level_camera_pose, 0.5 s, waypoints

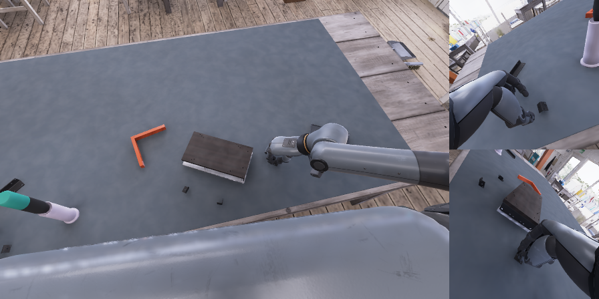R 179 676 302, -1 100 1, -92 -1 39, 0, tips 17 41 123, 24 55 124, 6 53 124, -14 43 56. L -686 648 19, 18 98 2, 29 -3 -96, 21, tips 17 -20 124, 26 -72 125, 6 -44 75, -13 -40 67. Base. Camera 694, 0 89 46, 100 0 0
R545669326499600501408499539000t500500500i500500500m500500500r500500500 L329662255518598502529497404021t500500500i500500500m500500500r500500500 B500500500

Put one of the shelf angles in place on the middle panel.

R536643344499600500445500583001t502515494i499492497m500493497r500500501 Li500501500
